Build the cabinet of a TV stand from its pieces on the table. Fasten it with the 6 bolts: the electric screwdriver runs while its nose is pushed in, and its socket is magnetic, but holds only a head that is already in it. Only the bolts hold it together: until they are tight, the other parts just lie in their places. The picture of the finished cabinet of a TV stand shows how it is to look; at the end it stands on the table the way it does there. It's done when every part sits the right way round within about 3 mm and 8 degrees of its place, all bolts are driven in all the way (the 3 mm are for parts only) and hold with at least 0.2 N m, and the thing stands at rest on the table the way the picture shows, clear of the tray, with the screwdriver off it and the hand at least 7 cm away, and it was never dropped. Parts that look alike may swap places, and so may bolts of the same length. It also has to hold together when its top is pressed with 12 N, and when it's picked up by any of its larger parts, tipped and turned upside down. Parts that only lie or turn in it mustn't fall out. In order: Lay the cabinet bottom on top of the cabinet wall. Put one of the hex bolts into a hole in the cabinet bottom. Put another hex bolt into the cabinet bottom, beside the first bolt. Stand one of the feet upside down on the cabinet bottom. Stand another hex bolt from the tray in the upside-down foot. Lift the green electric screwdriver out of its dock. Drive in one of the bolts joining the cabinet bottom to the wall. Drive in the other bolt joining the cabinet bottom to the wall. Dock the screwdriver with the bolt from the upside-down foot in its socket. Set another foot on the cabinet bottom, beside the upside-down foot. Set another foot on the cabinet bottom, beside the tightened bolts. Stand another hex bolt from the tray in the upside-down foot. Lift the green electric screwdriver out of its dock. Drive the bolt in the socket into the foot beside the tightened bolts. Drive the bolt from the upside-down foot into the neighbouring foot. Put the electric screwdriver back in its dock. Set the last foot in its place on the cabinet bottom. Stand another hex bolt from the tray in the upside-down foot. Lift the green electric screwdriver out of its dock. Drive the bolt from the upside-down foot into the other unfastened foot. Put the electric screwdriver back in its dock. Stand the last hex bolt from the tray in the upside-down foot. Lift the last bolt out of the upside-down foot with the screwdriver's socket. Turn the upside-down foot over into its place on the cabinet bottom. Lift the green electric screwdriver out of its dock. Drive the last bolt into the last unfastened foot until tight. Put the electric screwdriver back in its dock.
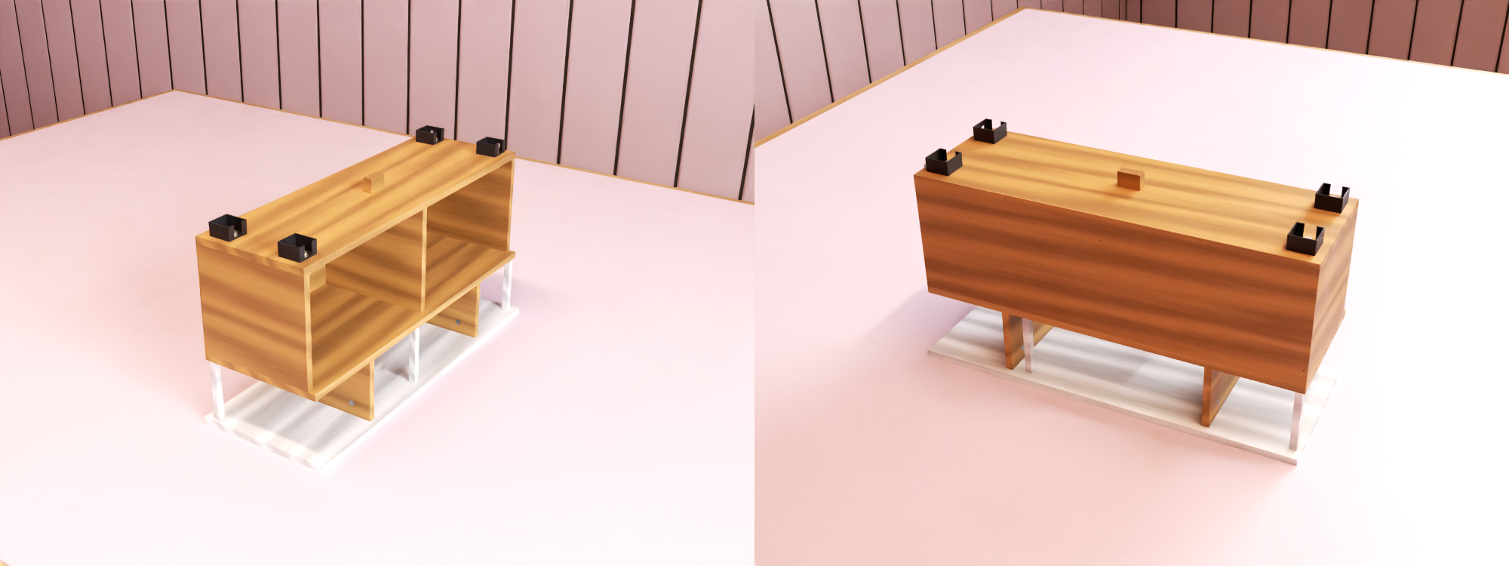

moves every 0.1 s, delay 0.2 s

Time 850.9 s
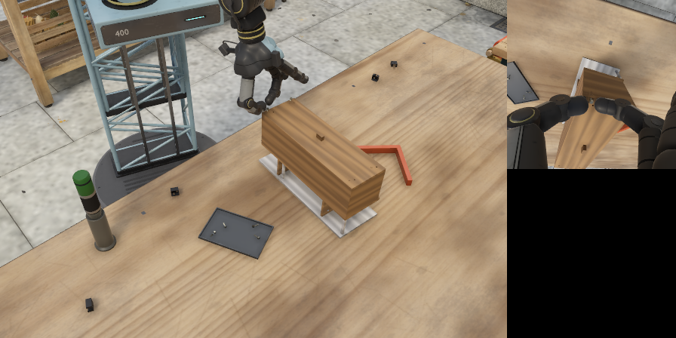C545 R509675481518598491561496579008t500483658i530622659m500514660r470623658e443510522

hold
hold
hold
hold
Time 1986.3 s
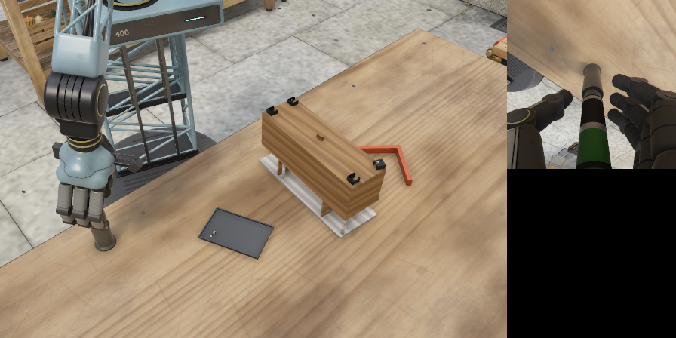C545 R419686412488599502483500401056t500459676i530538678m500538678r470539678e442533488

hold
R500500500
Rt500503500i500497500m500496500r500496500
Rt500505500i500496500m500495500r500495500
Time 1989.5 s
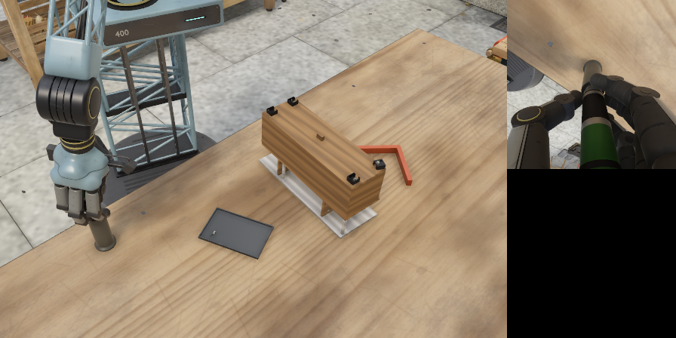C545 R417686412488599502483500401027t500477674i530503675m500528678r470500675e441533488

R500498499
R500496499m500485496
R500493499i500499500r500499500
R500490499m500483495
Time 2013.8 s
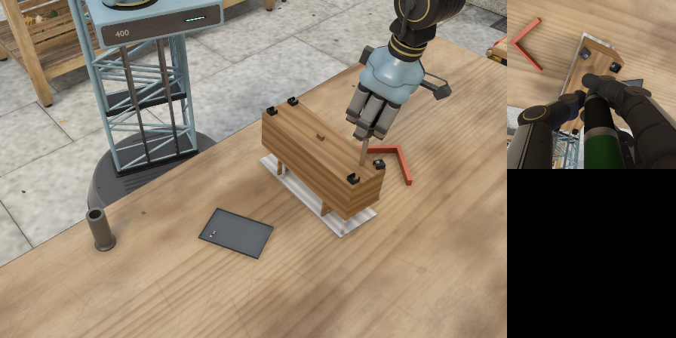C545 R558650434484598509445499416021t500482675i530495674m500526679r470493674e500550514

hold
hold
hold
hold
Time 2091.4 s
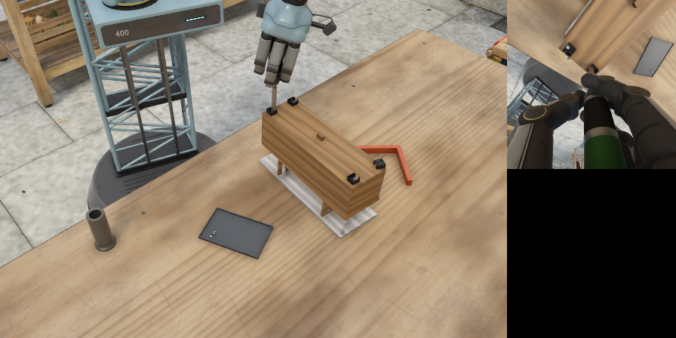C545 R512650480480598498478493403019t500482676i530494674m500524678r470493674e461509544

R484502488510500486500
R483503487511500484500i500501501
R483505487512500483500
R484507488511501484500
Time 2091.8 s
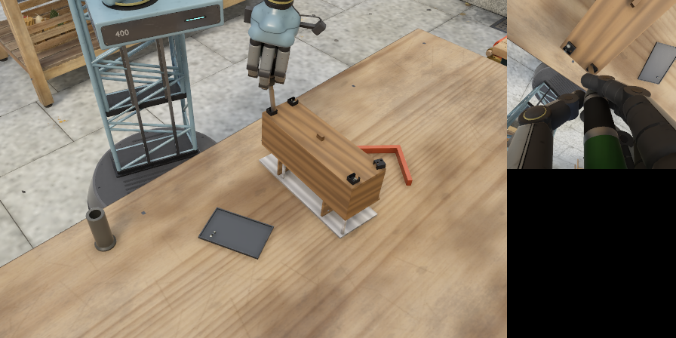C545 R508651477496600509478508403019t500482676i530494673m500524678r470493673e453508538

R486507489510501485500
R489505492507500489500
R494501495
R498497498
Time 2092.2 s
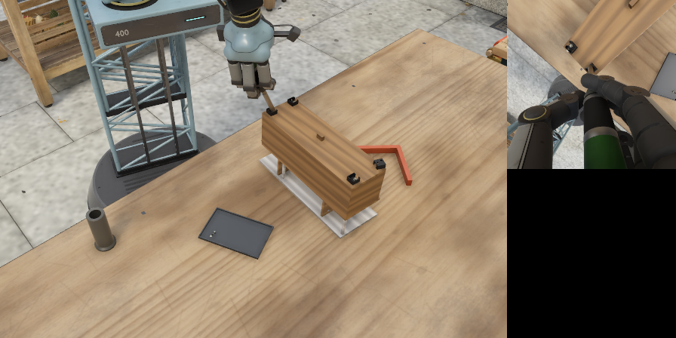C545 R502653473517596524482527405019t500481676i530494674m500524678r470493673e447509529

R499495500
R498495499
R498495499
R498495499
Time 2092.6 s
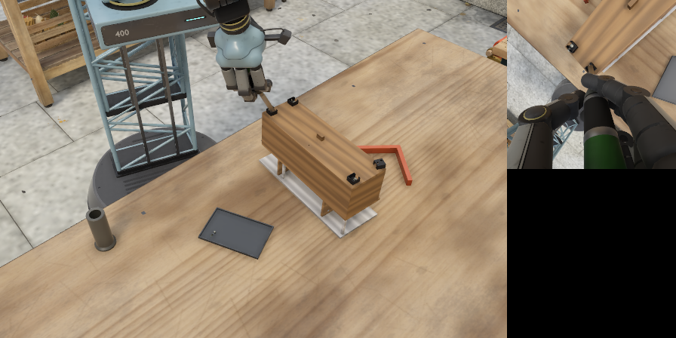C545 R501652472519595525482528406019t500482676i530494674m500524678r470493673e446508529

R498494498
R498495498
hold
R499499500
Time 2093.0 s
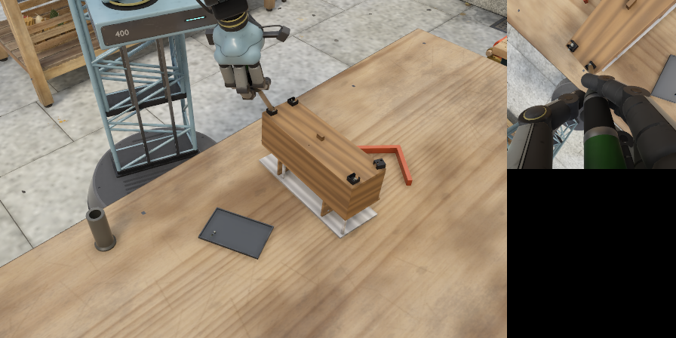C545 R500650471519595525482528406019t500482676i530494674m500524678r470493673e445508530

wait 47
Rt500514494
hold
hold
hold
hold
hold
hold
hold
hold
hold
hold
hold
hold
hold
hold
hold
hold
hold
hold
hold
hold
hold
hold
hold
hold
hold
hold
hold
hold
hold
hold
hold
hold
hold
hold
hold
hold
hold
hold
hold
hold
hold
hold
hold
Ri500501501
hold
hold
Ri500501500
hold
hold
hold
hold
hold
hold
hold
R499496499
R497490498
R489489492
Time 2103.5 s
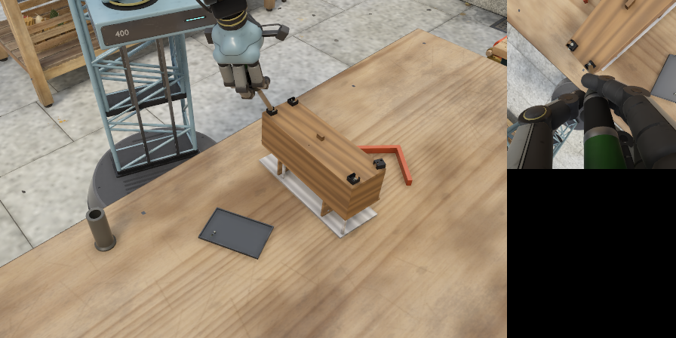C545 R500650471519595525482528406019t500482676i530494674m500524678r470493673e445508530

R478493485499499500500
R467498477498497501500
R461501473497494503500
R459503472495491504500
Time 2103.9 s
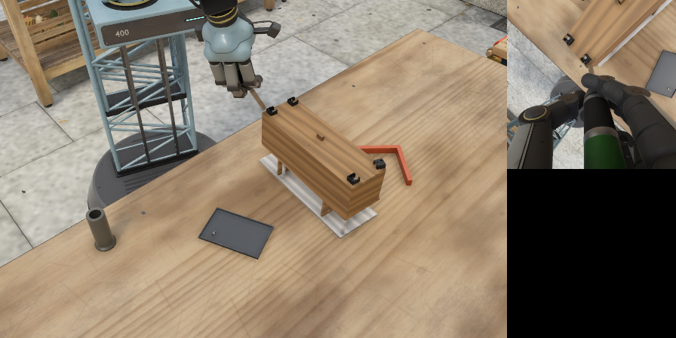C545 R494647467519595524483527405019t500482676i530494674m500524678r470493673e443507531

R459504472493490505500
R458504472493489505500
R458503472492488505500
R459504472492488505500
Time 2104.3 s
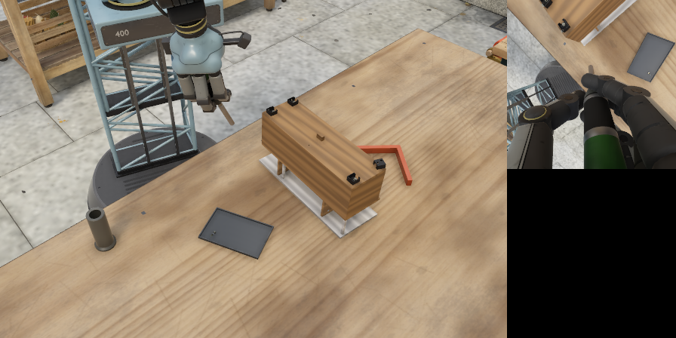C545 R477649455511597519494520402019t500482676i530494674m500524678r470493673e440508527

R459503473492488505500
R459503472492489506500
R459503470492489506500
R459503470492488505500
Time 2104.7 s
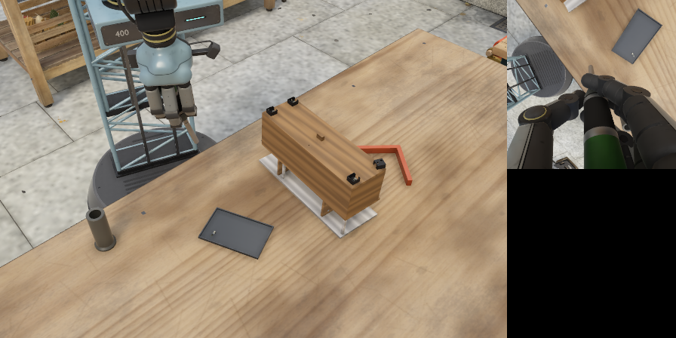C545 R460650444503599511510510401019t500482676i530494674m500524678r470493673e438508525

R459504471492488505500
R459505472492488505500
R459505471492489505500
R458504470492489505500
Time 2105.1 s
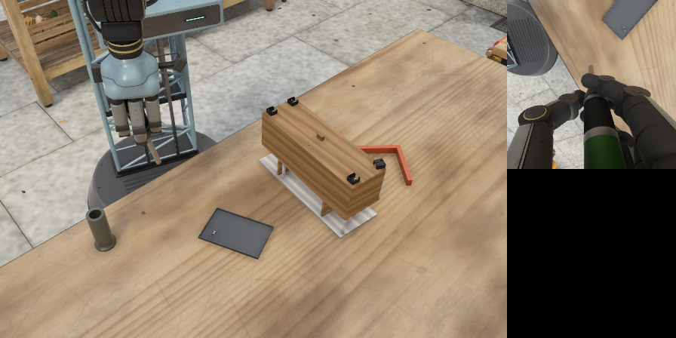C545 R441653431494600499527500404019t500482676i530494674m500524678r470493673e435510520

R458504470493489505500
R460506471494491504500
R462509472495494503500
R471511478
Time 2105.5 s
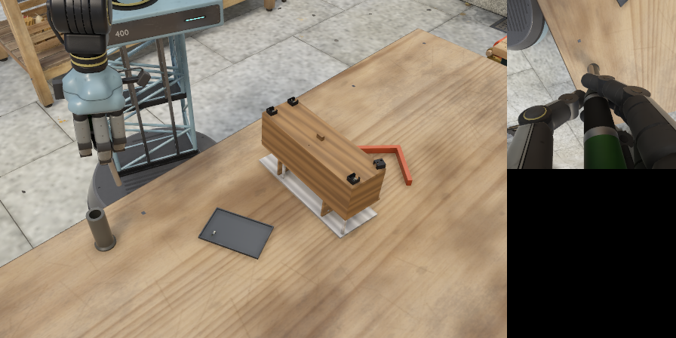C545 R423655418489599489541495409019t500482676i530494674m500524678r470493673e431512514

R484511487
R495513495
R499514499
R499511500i500502501
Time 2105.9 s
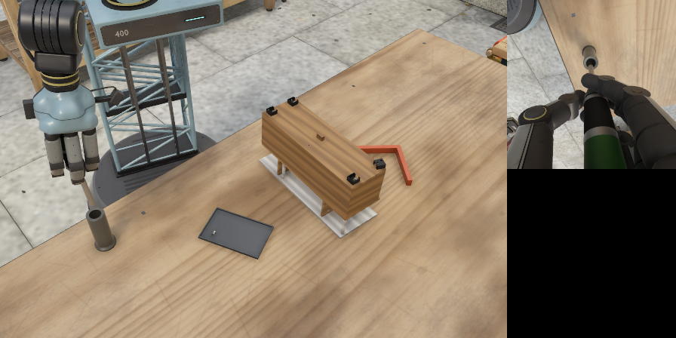C545 R415660412488598487544493410019t500482676i530494674m500524678r470493673e429515508

hold
hold
hold
hold
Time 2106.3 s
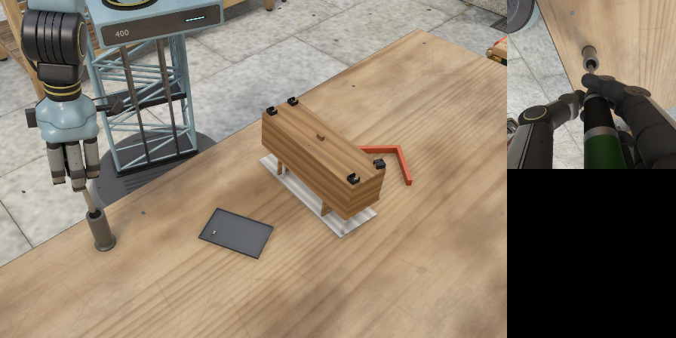C545 R415663412488598486543493410019t500482676i530495674m500524678r470493673e429516506

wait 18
R500500500
R500502500
R501503500
R501503500
R501505500499500500500
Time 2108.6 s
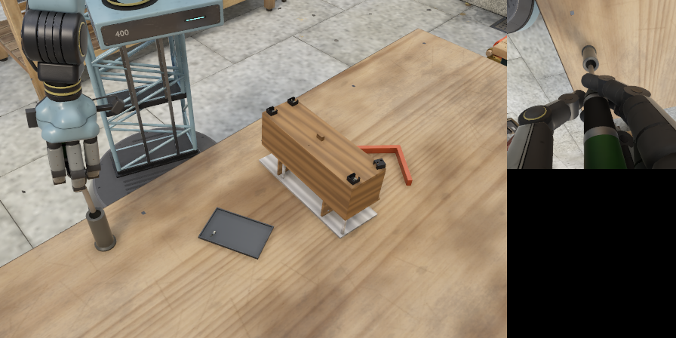C545 R415664412488598486543493410019t500482676i530495674m500524678r470493673e429517506

R501510500
R500517501
R500524500
R499528500
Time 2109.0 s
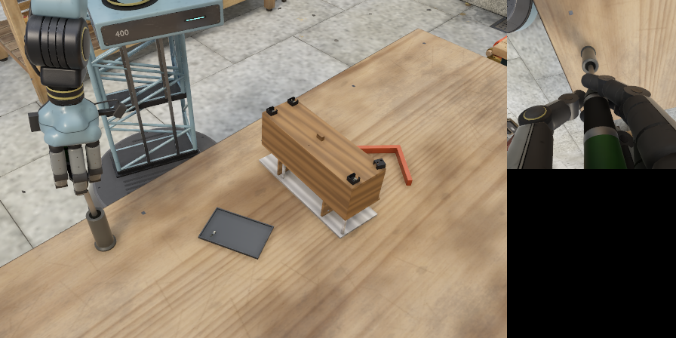C545 R415668412488598485543492410019t500482676i530495674m500524678r470493673e430518503

R500529500
R500527500
R500524501
R499519501
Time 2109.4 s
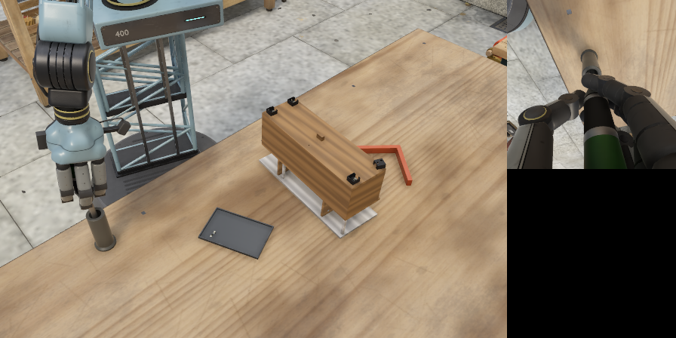C545 R415678412488598486543492410019t500482676i530495674m500524678r470493673e431522497

R499513501
R500507500
R500503500
hold
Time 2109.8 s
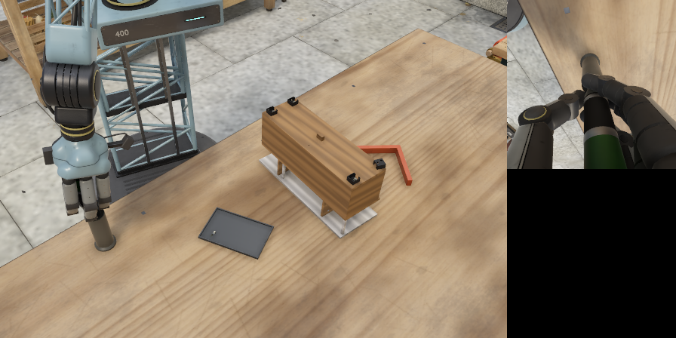C545 R415687412488598485543492410019t500482676i530495674m500524678r470493673e431527492

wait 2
Ri500503502
hold
R500501500500500501500t500510496i500502501m500486495
Rt500502499i500501500m500497499
Rt500499500m500501500r500501500
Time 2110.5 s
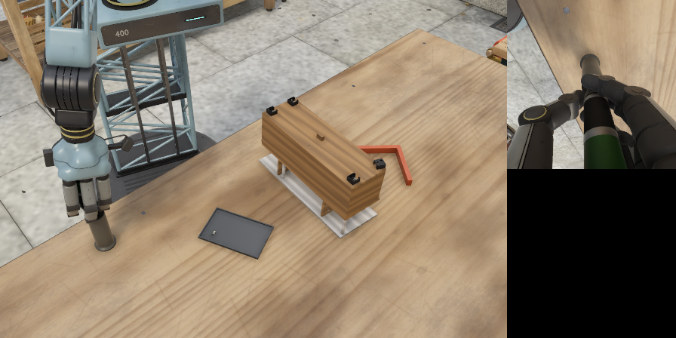C545 R415687412488598486543492410019t500482676i530494673m500524679r470493673e431527491

hold
Rt500499500i500502501r500502500
Rt500499500m500500499
Rt500496499i500506501m500503499r500504500
Rt500495499i500515503m500504499r500511502
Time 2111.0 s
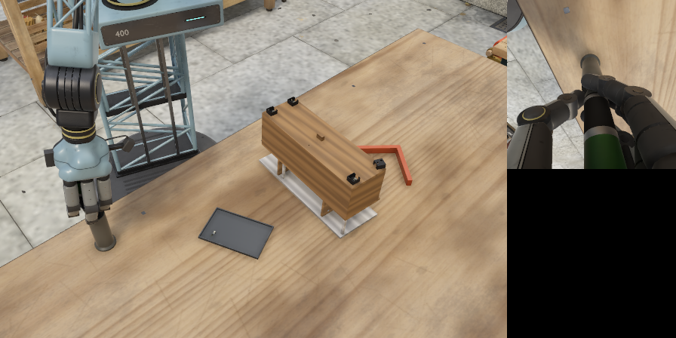C545 R415687412487598486543493410024t500480676i530494673m500527679r470494673e432527491

Ri500518504r500517504
Rt500498500i500523505r500520504
Rt500498501i500528506m500501500r500519503
Rt500500501i500532506m500501500r500516502
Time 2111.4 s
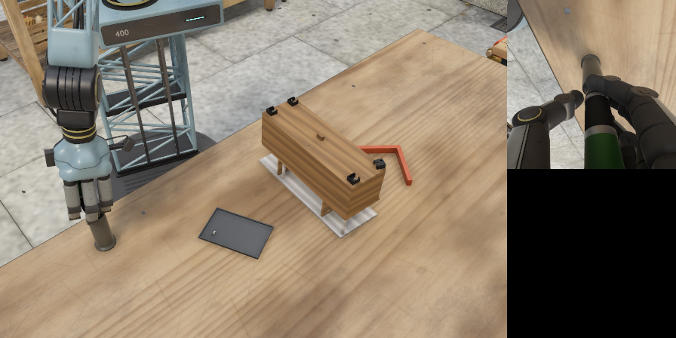C545 R415687412487598486544493410032t500475675i530504673m500531678r470509677e432527491

Rt500499500i500533505m500503500r500514501
Ri500526503m500501500r500506500
Rt500498500i500501500m500502500
Ri500489500m500500499r500499500
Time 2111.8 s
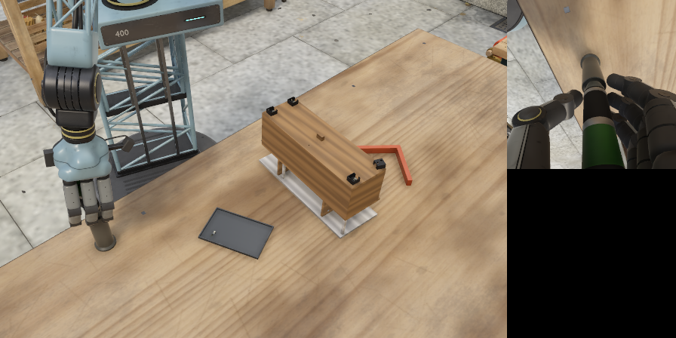C545 R415687412487598486544492410035t500475676i530534679m500533678r470525678e432527491

Ri500485499m500499500
Rm500498500
Rm500497501
Rm500497500
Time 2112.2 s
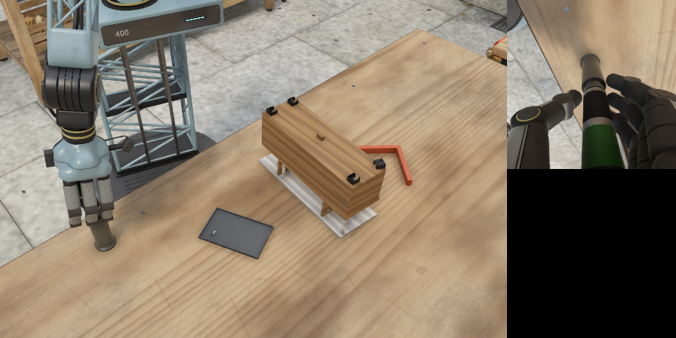C545 R415687412487598485543492410036t500473676i530527678m500532678r470526678e432527491

Rt500496500i500503500m500501500r500503500
Ri500503500m500501500
Rm500501500
Rm500499500
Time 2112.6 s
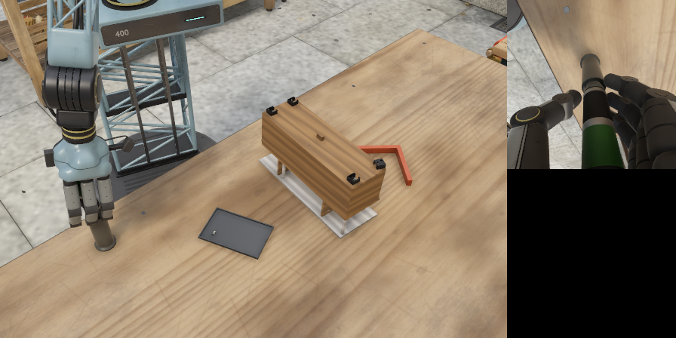C545 R415687412487598485544492410037t500471676i530527678m500531678r470527678e432527491

Rt500498500i500502500m500500499r500502500
Rt500495500i500505500m500503500r500505500
R500501501m500503500
hold
hold
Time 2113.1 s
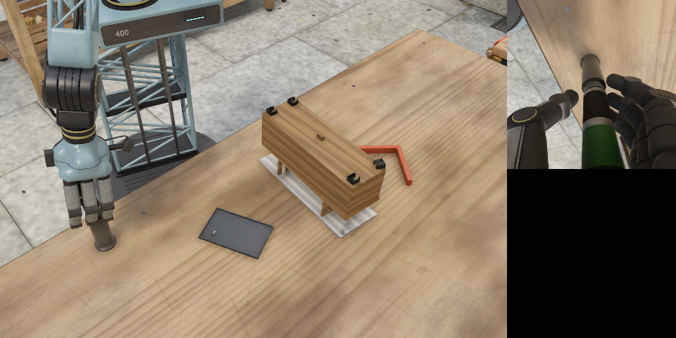C545 R415687412487598485544492410043t500466676i530532678m500533678r470532678e432527491

hold
Rt500498500i500502500m500501500r500502500
Rt500495500i500505500m500505500r500505500
Ri500505500r500505500
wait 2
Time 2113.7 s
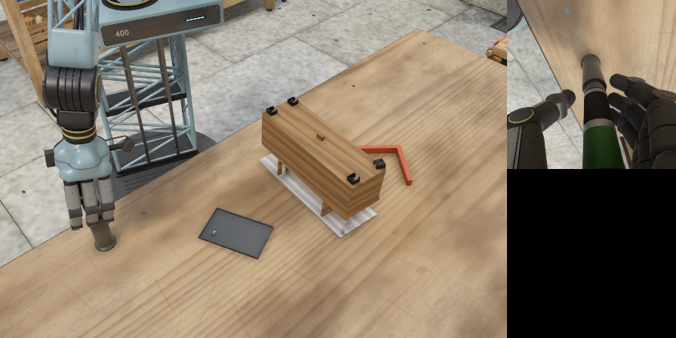C545 R415688412487598485544492410052t500462676i530537678m500537678r470537678e432527491

hold
R500497500
R500488500
R500477500
R500465500
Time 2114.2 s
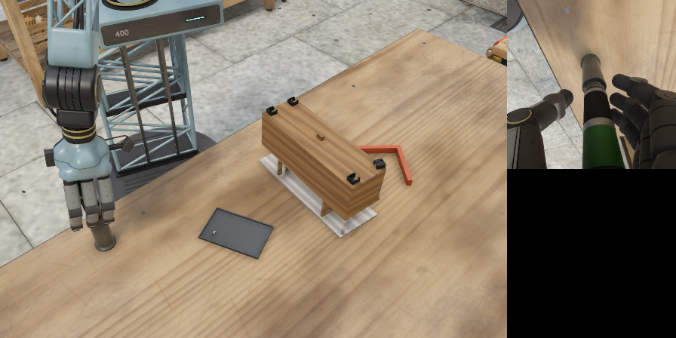C545 R415687412487598486544492410055t500460676i530538678m500538678r470538678e432527492

R500458500
R499454500
R499455500
R500460500
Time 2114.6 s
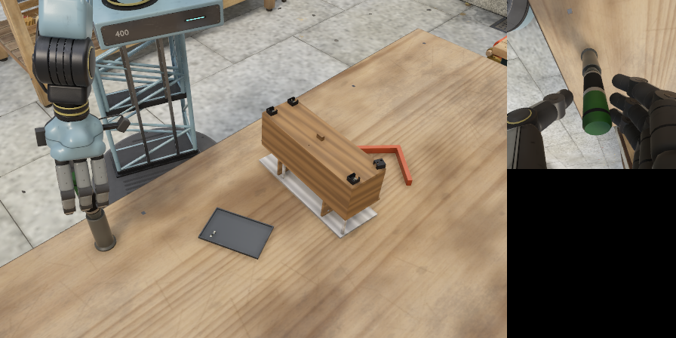C545 R415672412487598485544492410055t500460676i530538678m500538678r470538678e431521500

R500467500
R500475500
R499483500
R500492500
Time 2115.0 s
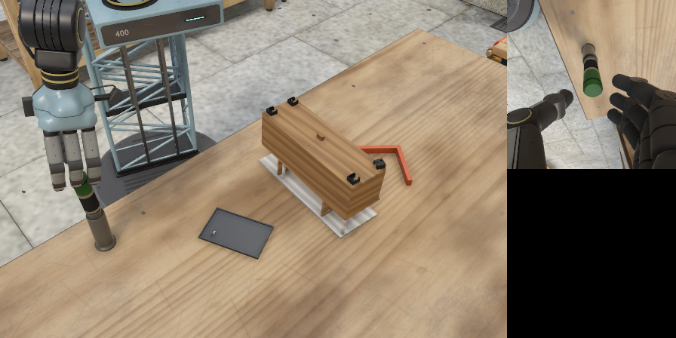C545 R415656412487598485544492410055t500460676i530538678m500538678r470538678e428513511

R500498499
hold
hold
hold
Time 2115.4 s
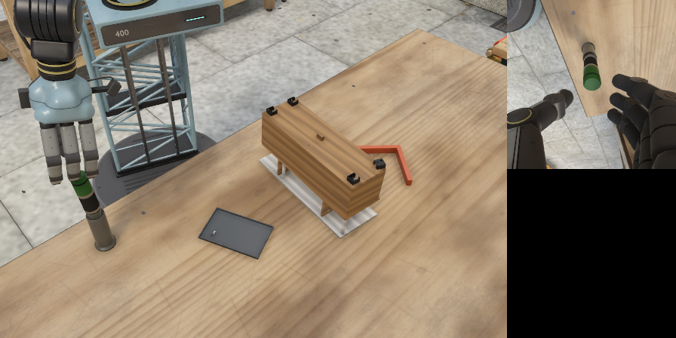C545 R415653412487598485544492410055t500460676i530538678m500538678r470538678e428513512

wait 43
Rt500495501i500508502m500504501r500508501
Rt500481504i500529503m500519504r500531502
Rt500466504i500557496m500536503r500564493
Rt500455500i500568484m500540500r500566486
Rt500461496i500558477m500535496r500550482
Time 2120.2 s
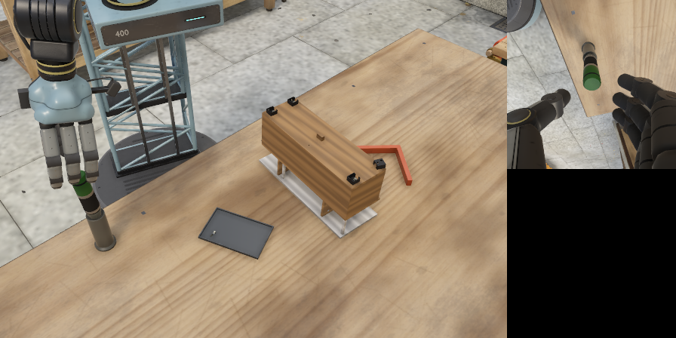C545 R415653412487598485544492410074t500451679i530554681m500548681r470555681e428513512

Rt500476495i500529485m500521496r500530482
Rt500489496i500513491r500517488
Ri500507494r500510492
Rt500497499
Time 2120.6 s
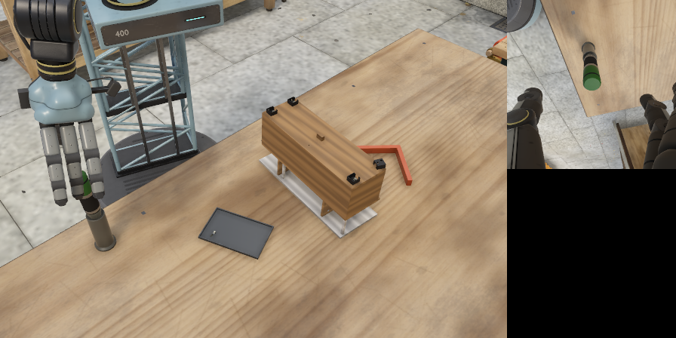C545 R415653412487598485544492410152t500410677i530618662m500589678r470620660e428513512

hold
Rr500503497
Rr500504496
hold
hold
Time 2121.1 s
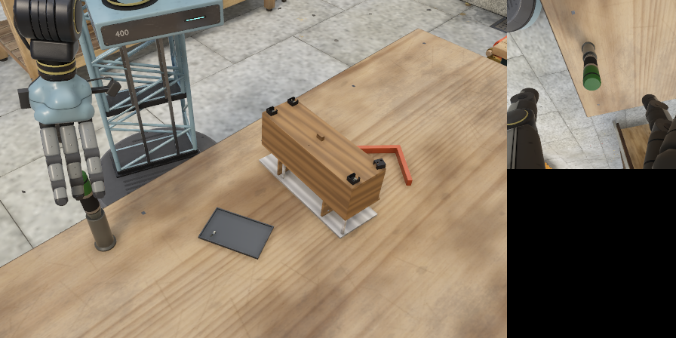C545 R415653412487598485544492410152t500407676i530624657m500590678r470621661e428513512

Rr500503497
hold
Rr500503497
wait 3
Rr500503497
hold
hold
R500499500t500502500m500498500r500504496
R503496501t500506500m500495500
R509494501500501500500t500509500m500491500
R522494502500504499500t500510500m500490500
R534495502499509499500t500510500m500489500
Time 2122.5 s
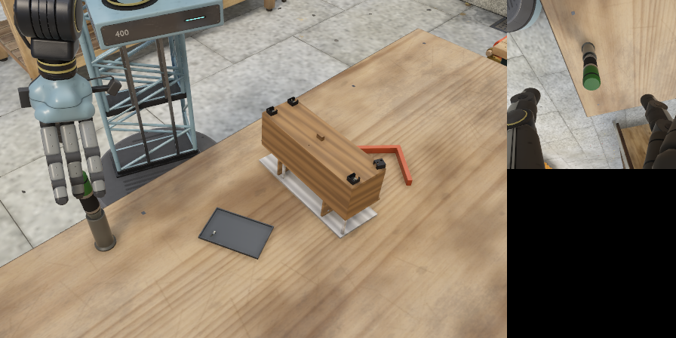C545 R416652412487598486543492410149t500413676i530624657m500585678r470620661e429512513

R540497503499516499500t500509500m500490500
R541498504499522499500t500507499m500489499
R538500504499526498500t500506499m500489499
R535500503498528498500t500506500m500489500
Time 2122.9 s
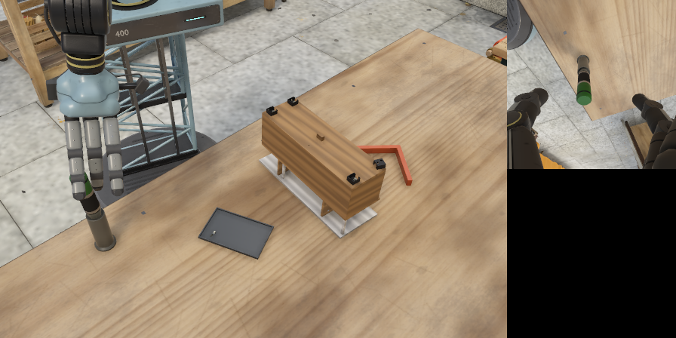C545 R431651413486598487523491403125t500423676i530624657m500571678r470619662e437513514

R532500503498528498500t500507500m500490500
R531500503498528498500t500508500m500489500
R530502503498528498500t500509500m500488500
R530504503498528497500t500509500m500488500r500505495
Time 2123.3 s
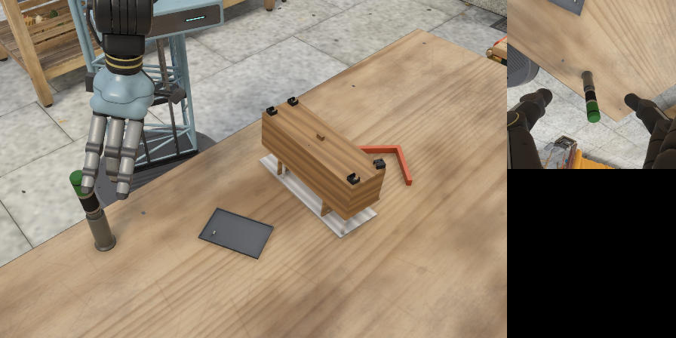C545 R443651414484598490488488401108t500429676i530624657m500560678r470619662e445515515

R529507503499527497500t500509500m500488495
R529510503499527498500t500509500m500488490
R528513503498528498500t500509500m500489486
R527516503498528498500t500510500m500490487
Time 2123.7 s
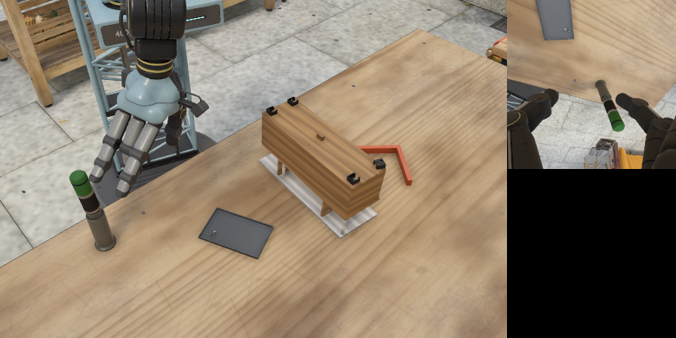C545 R457653416484599494446487417080t500440676i530624657m500543674r470619662e457519514

R524519502498527498500t500510499m500490491
R522523501498527498500t500510496m500490496
R520526502498528497500t500510490m500491498
R517527502498528497500t500511486m500490500
